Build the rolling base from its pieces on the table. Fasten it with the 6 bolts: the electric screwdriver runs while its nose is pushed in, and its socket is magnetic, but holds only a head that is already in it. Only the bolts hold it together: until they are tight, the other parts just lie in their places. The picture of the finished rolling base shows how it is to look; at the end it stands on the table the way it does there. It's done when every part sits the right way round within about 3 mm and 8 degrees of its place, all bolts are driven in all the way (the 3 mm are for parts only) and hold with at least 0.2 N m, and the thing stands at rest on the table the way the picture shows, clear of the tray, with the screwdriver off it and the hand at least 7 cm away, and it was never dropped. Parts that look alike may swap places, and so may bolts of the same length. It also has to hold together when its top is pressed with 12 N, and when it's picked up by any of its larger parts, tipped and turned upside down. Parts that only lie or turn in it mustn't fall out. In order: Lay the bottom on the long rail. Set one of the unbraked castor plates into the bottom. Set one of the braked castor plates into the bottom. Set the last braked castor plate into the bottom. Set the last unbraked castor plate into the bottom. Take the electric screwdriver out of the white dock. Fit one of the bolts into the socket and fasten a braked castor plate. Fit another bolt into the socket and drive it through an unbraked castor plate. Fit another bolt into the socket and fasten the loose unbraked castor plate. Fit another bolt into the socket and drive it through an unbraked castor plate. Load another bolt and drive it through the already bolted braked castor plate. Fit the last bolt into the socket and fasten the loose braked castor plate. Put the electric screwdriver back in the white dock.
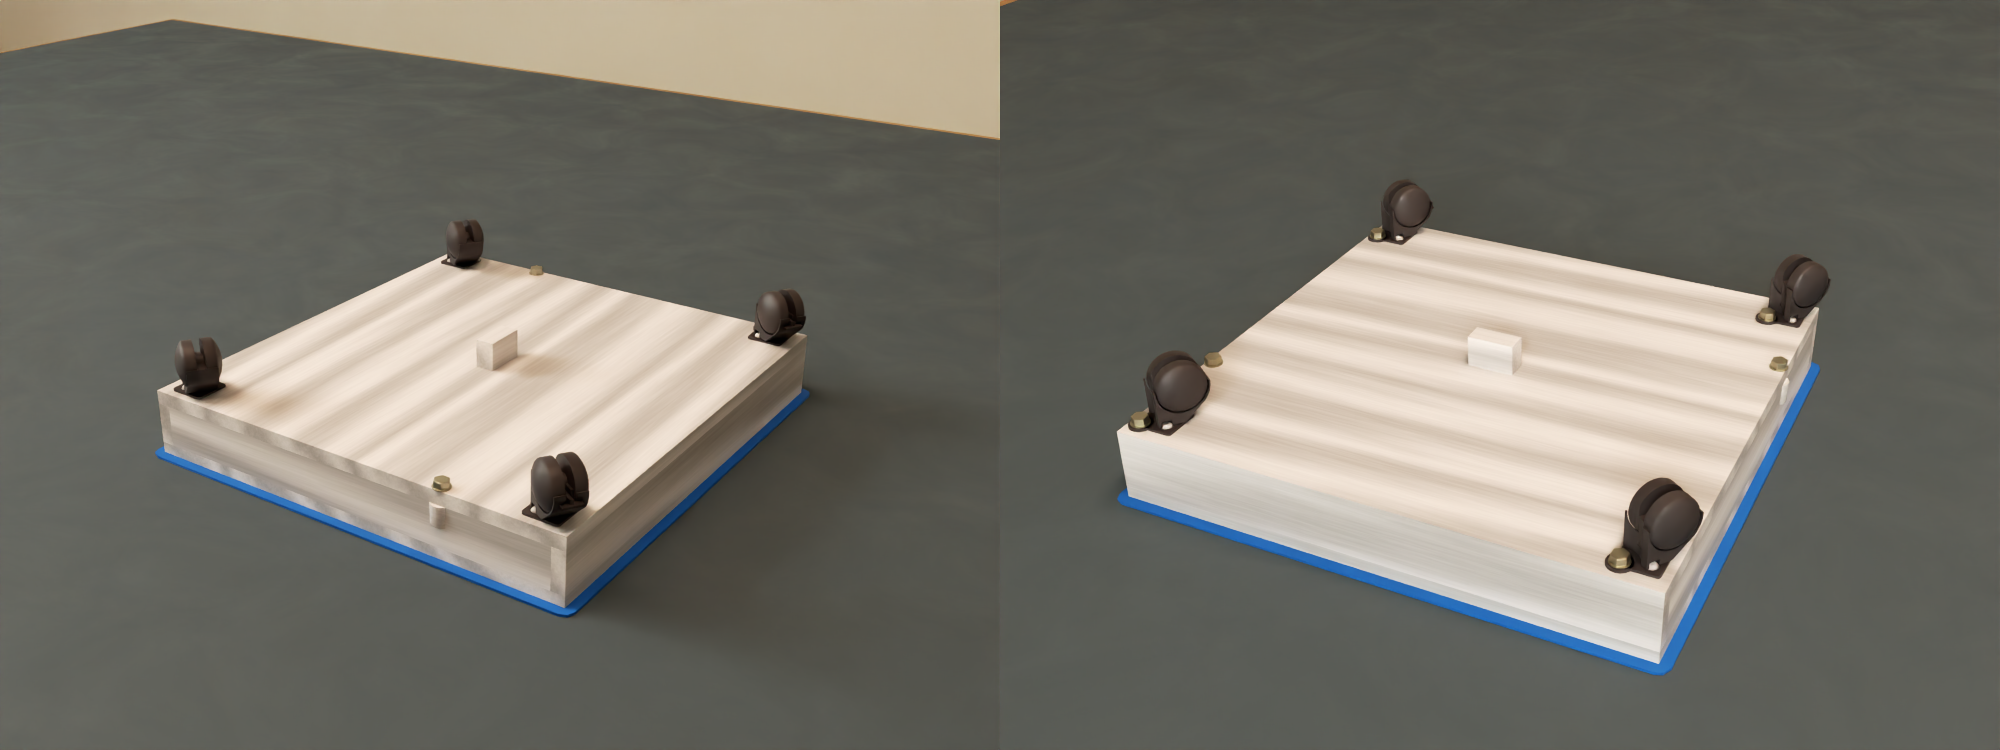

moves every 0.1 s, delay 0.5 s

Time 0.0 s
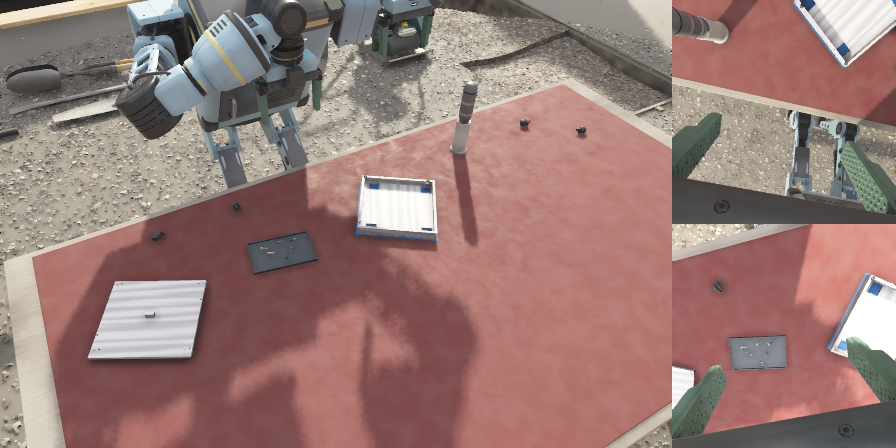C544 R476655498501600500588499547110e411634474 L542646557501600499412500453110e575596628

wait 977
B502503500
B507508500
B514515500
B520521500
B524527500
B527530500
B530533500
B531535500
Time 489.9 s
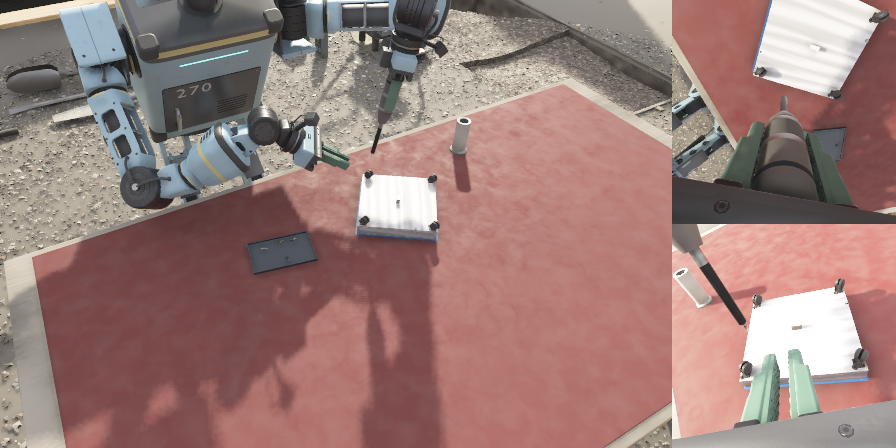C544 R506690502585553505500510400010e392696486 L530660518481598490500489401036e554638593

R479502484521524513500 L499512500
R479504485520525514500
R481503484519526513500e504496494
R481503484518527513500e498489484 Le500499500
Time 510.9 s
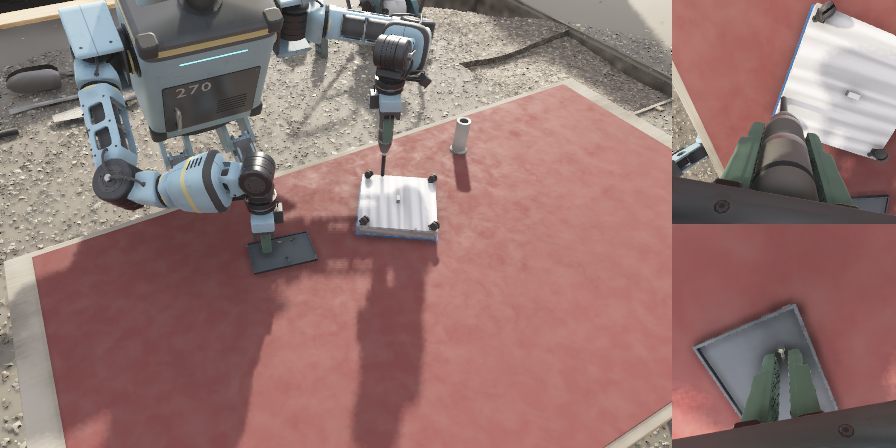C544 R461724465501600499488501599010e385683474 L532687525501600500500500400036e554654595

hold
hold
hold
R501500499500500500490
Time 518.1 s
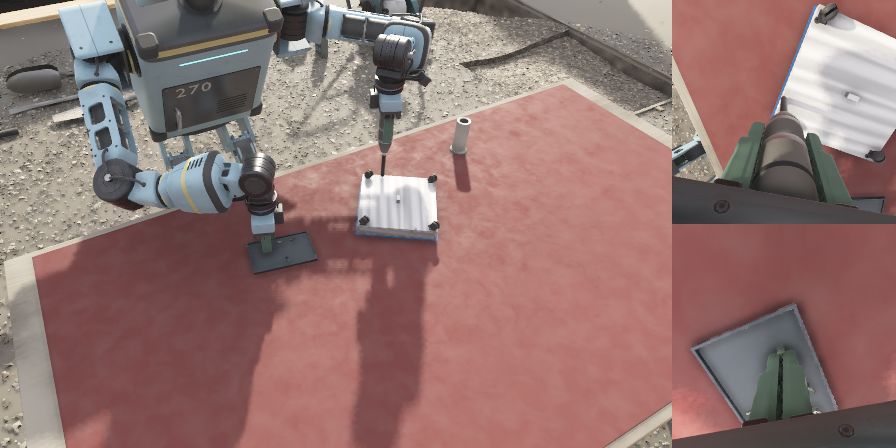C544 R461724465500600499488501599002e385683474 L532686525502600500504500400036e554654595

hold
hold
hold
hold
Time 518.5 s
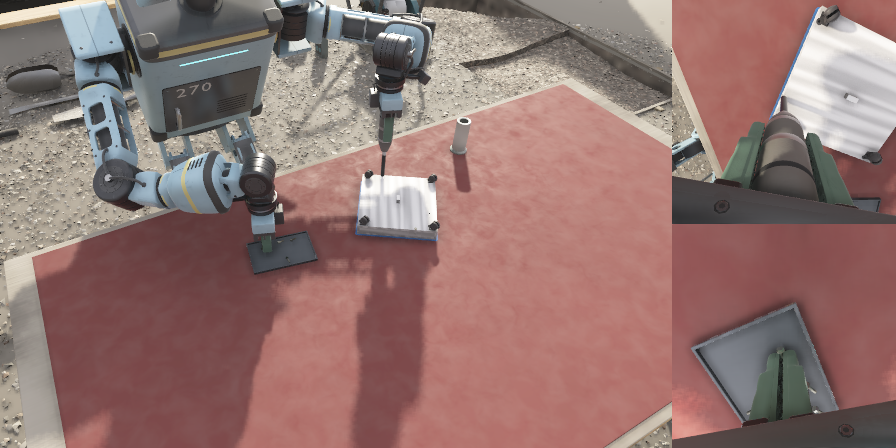C544 R461724465500600499488501599002e385683474 L532685525501600500506500400036e554654595

Le498513496
hold
hold
hold
hold
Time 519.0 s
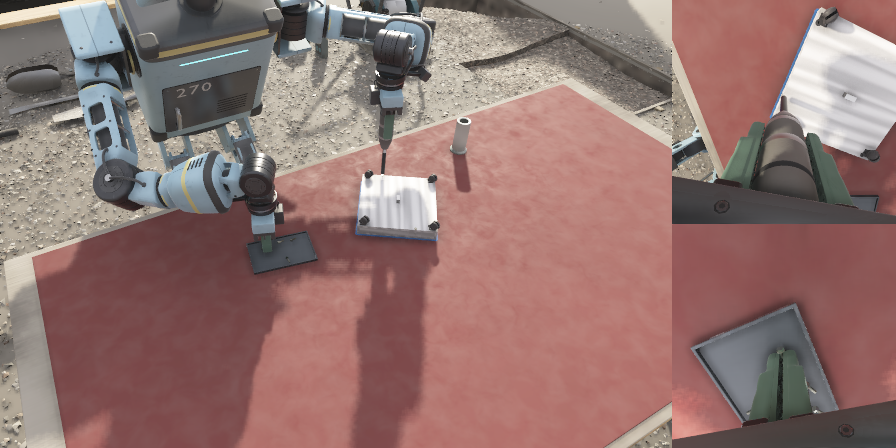C544 R461724465500600499488501599002e385683474 L532684525501600500506500400036e554653594

hold
hold
hold
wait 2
R500500500
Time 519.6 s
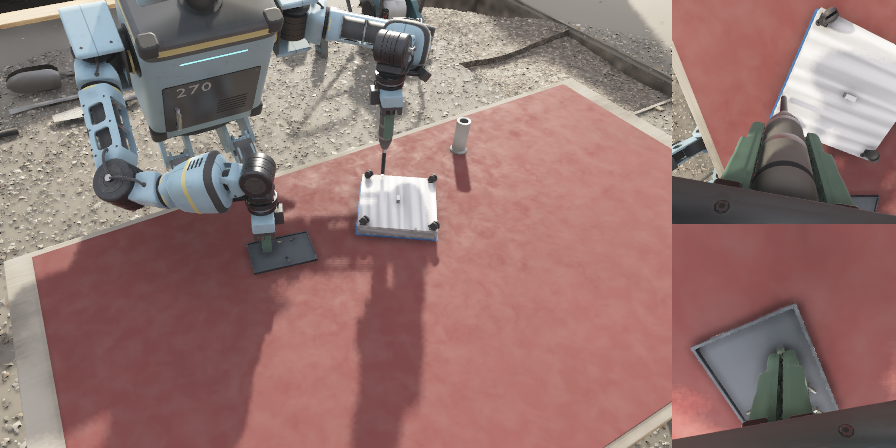C544 R461724465500600499488501599002e385683474 L532684525501600500506500400036e553657593

R500493500
R501485500
R503477502500494498500
R506474506500487496500
R508476507500481493500
R509480508500477492500
R510484508499475491500
R512486509498474490500
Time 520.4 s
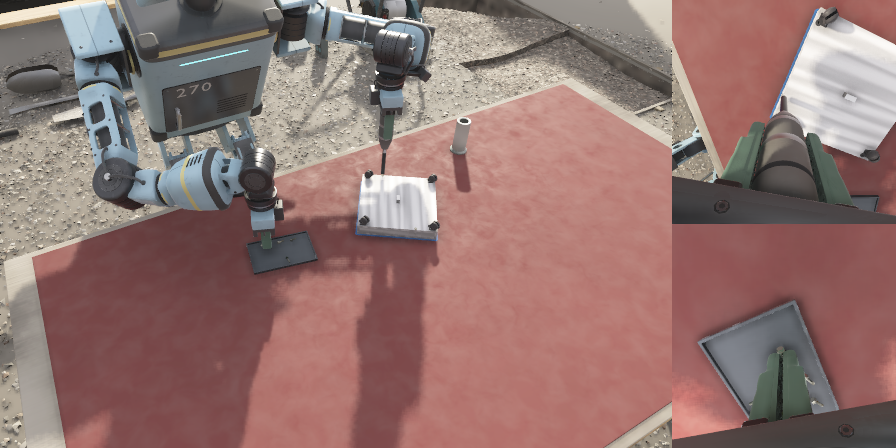C544 R461720465501600499487501599002e385682474 L532684525501600500506500400036e553656593

R512488511496474490500
R512490512496474490500
R512491512495475491500
R512492512494475491500
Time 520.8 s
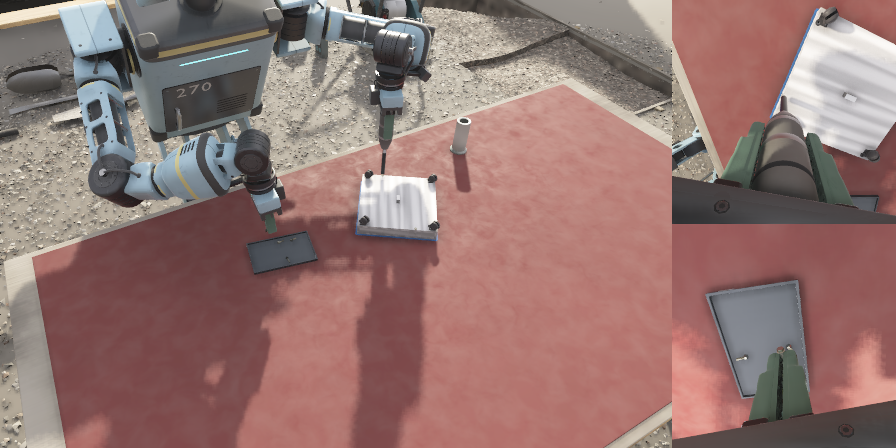C544 R465710468511599500459504591002e385678472 L532684525501600500506500400036e553656593

R513493513493475490500
R513493513493475490500
R514494513492476490500
R515495513491476490500
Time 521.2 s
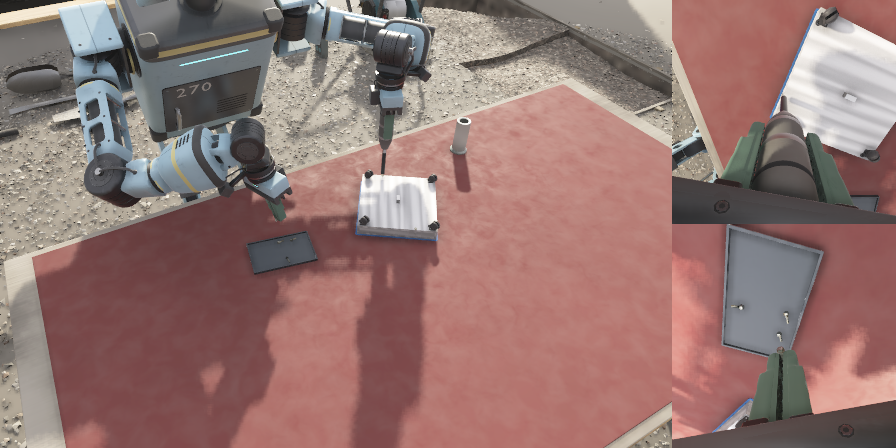C544 R470705473525597501429517568002e383677471 L532684525501600500506500400036e553656593

R515496513490476490500
R515496513490477490500
R514496513489477490500
R514497513488478489500
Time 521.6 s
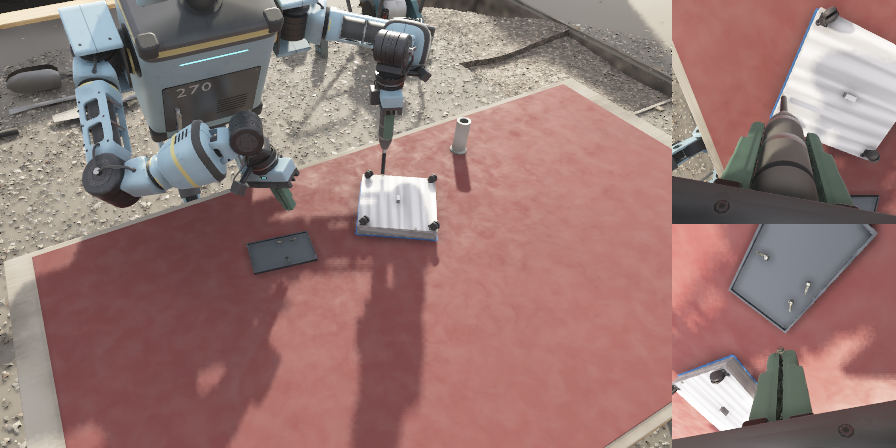C544 R476702478537593502413534535002e382677471 L532684525501600500506500400036e553656593

R514497513487478489500
R514497513486478490500
R515496513486479490500
R515496513485480489500
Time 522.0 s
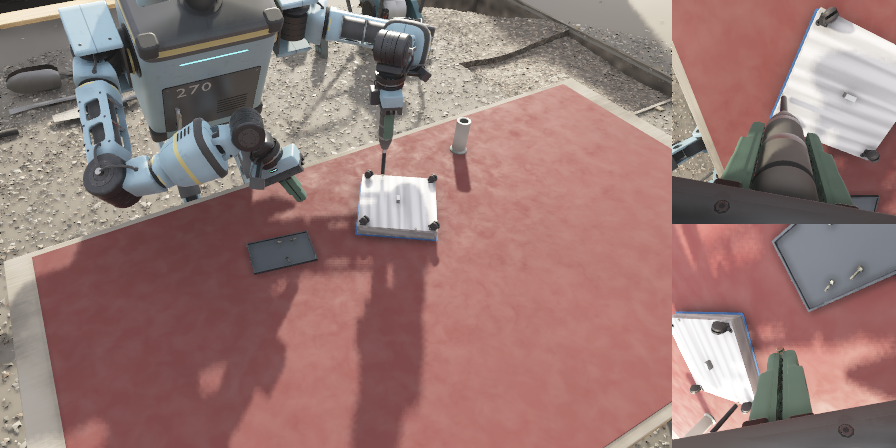C544 R482700484549587503413549497002e383677471 L532684525501600500506500400036e553656593

R515498513484480489500
R515498512484480489500 L500498501
R516498512483481490500 L500491501500501500500e501493500
R516498511482482490500 L500481500500502501500e502485499
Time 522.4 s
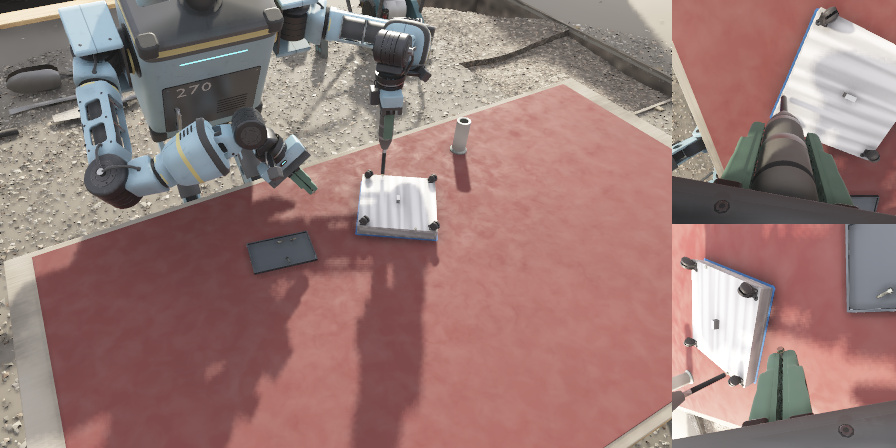C544 R488698490560580504428556460002e383678471 L532684525501600500506500400036e553656593

R515498511482483489500 L499473498498510504500e502479501
R515498511482483489500 L498468496495519507500e502477504
R516497511481484489500 L498466494493524508500e502476504
R516498511480484489500e506496499 L499466492493526507500e501477502
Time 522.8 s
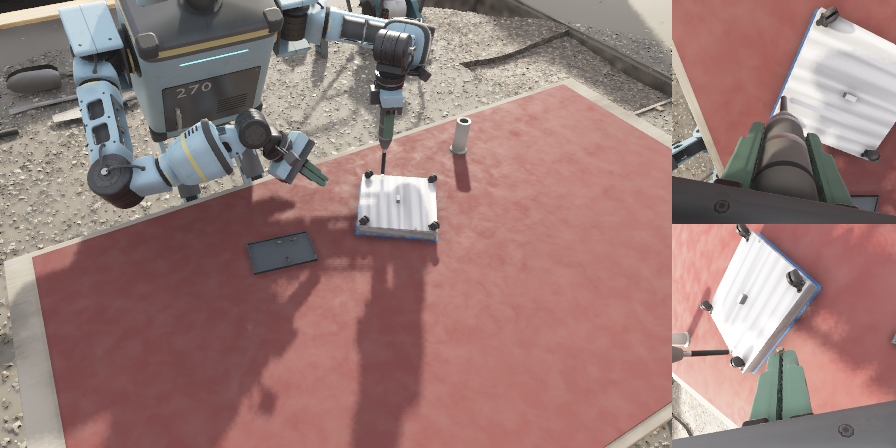C544 R495697495570571506454552428002e384679472 L532683525501600500506500400036e553656593

R515498510479485489500 L499466489492526507500
R516496508479486489500 L498467485490525507500
R520501509481487490500 L499476481490524506500
R524498509482489491500 L499480477490523505500
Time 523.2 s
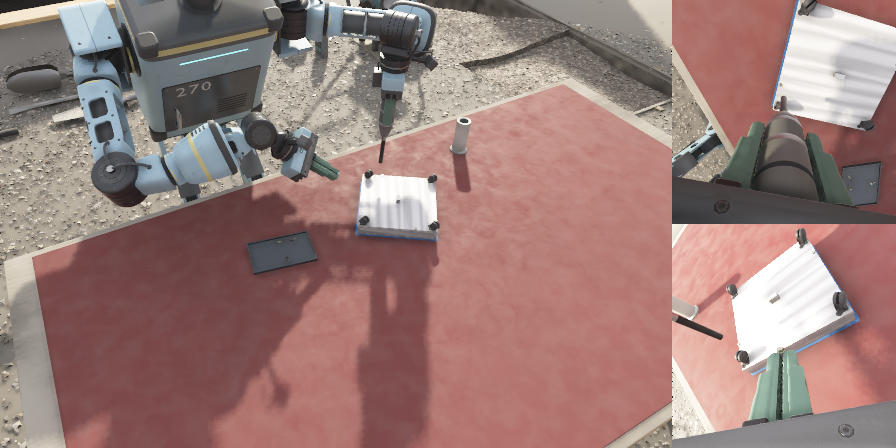C544 R501697500579561506481533408002e386678472 L531672524494600496486495401036e554649594

R523499507488494494500 L498493481493515503500
R521500504 L496506489497507501500e499501495
R513501503 L497508495
R505500501500500500500 L499503499
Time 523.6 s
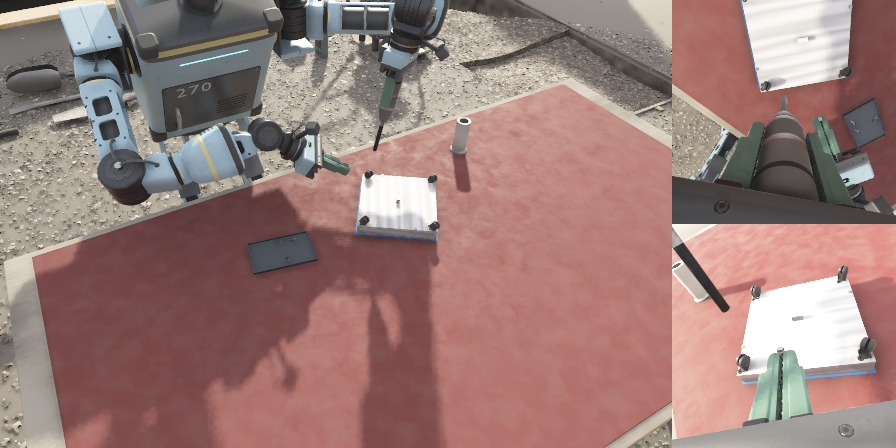C544 R509696504586550507506504400002e389676473 L531658518481597488452480415036e554642592

hold
hold
hold
hold
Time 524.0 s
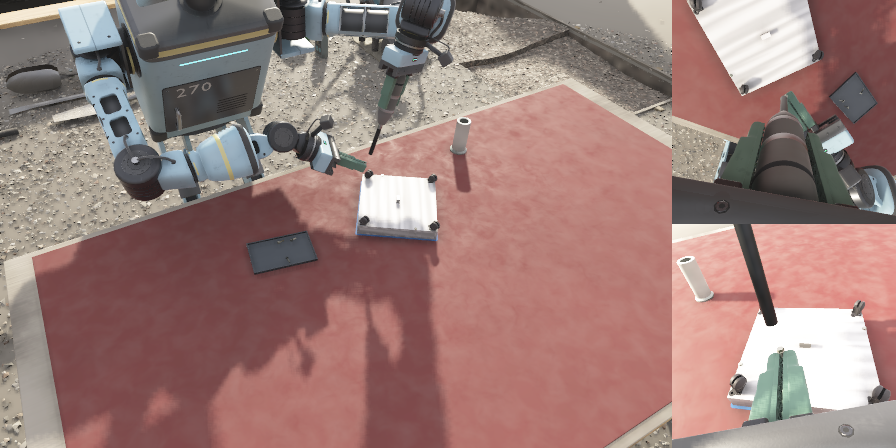C544 R518696506589545507513489402002e396676476 L530657511474596485437472427036e553642587

L500499500
hold
hold
hold
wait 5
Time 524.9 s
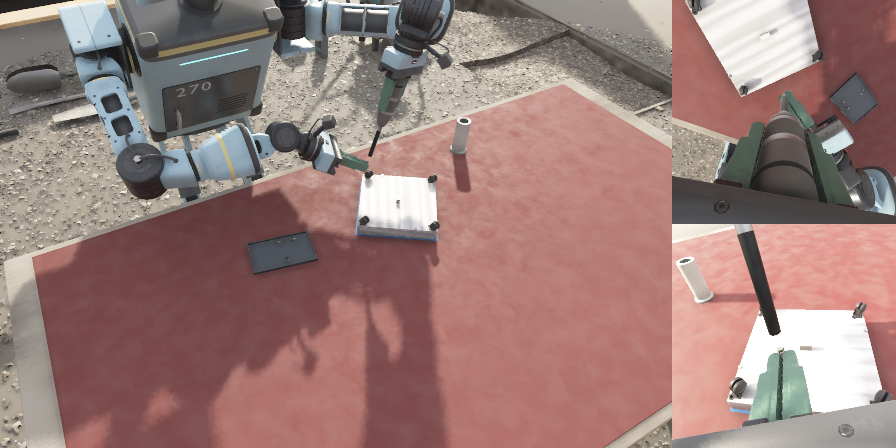C544 R519696506589545507513489402002e397675476 L529658511475596485438472427036e553642587

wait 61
R500498501
R500496501
R501494501
R502493501
R501493501
R501495501
R501497501
R501497501
hold
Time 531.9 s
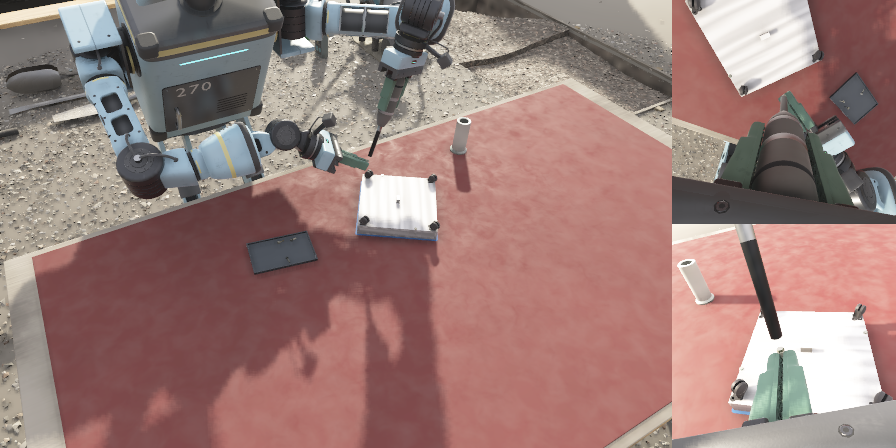C544 R519695507589545507513489402002e398675476 L529658511475596485438472427036e553642587

R500497501
R501496501
R502494501
R502493501
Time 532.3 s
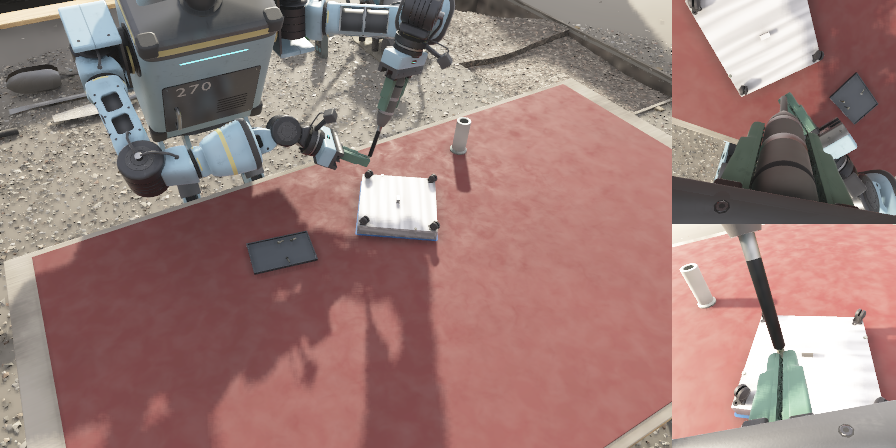C544 R519692507589545507513489402002e398673476 L529658511475596485438472427036e553642587

R502493501
R502494501 L499502500500500501500
R502494501
hold
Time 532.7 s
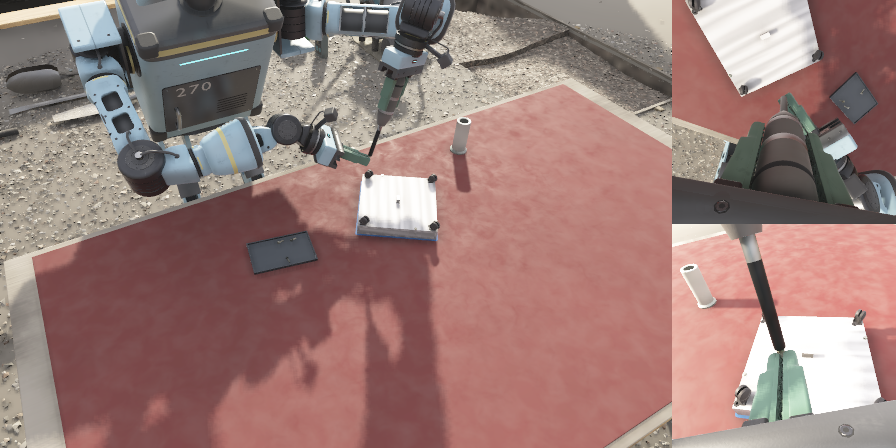C544 R520692507589546507513489402002e399673476 L530657511474596485438472427036e553642587

hold
R500499500
R499502500
R498502500
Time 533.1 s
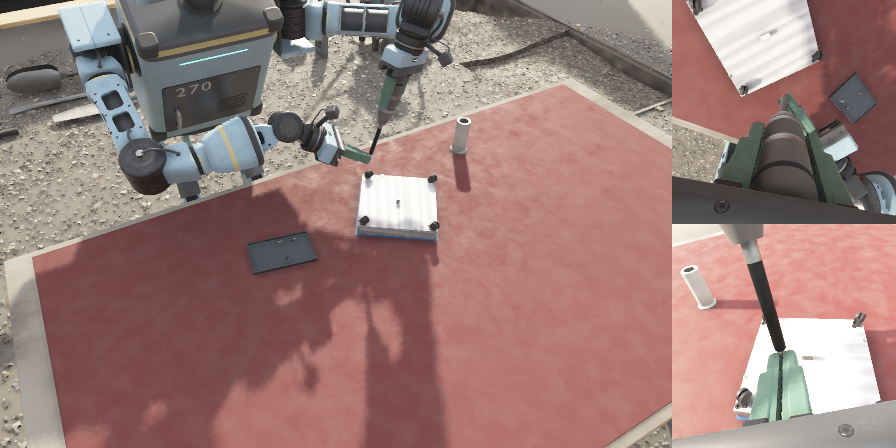C544 R520691507588546507513489402001e400672476 L530657511474595485438472427036e553642587

R499501500
hold
hold
Re501555530
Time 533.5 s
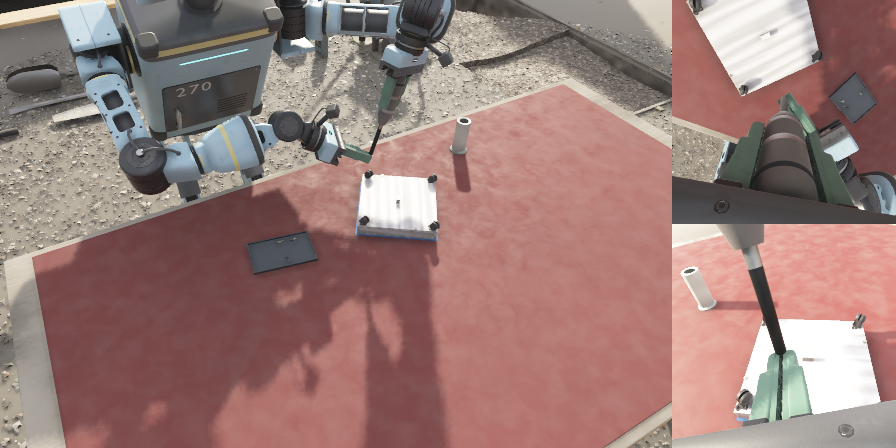C544 R520690507588546507513489402002e400672476 L530657511474595485438472427036e553642587

hold
hold
hold
hold
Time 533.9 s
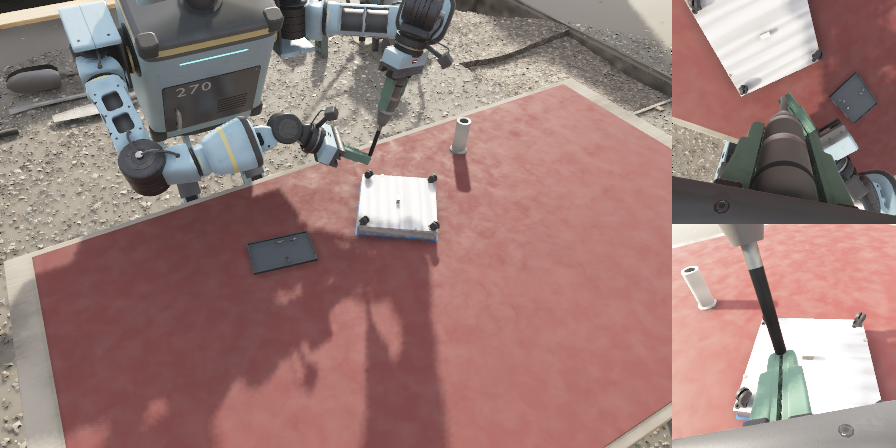C544 R520691507589546507513489402001e399673476 L530658511474595485438472427036e553642587

hold
hold
hold
hold
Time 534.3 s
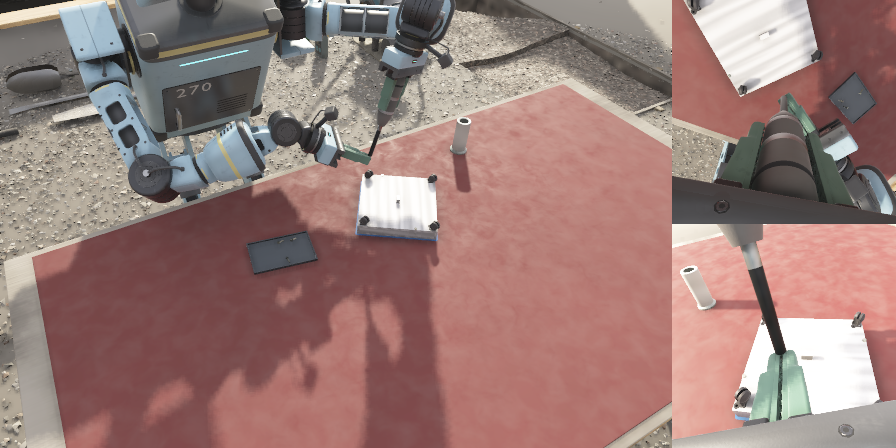C544 R520691507589546507513489402001e399686484 L530658511474595484438471427036e553642587

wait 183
R500500500500500500514
R500500500500500500512
hold
hold
R495500500
R488499498
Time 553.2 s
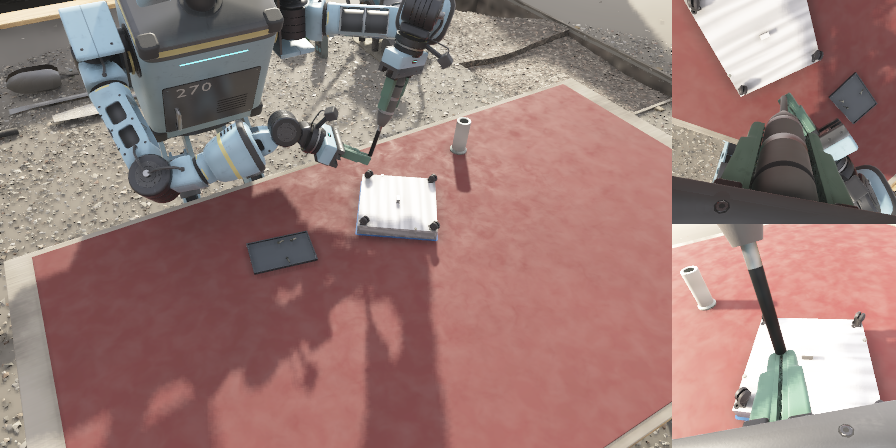C544 R520691507589545507513489402001e399687484 L530658511474595485438471427036e553642587

R479499494498498501500 L497498495500500499500
R472499489493496504503 L493499487501500498500
R470500483487492507500 L488500476502500496500e494490476
R471500479480488511495 L484501467503500493500e489483466
R472501476476484514500 L481504461504500491500e485479459
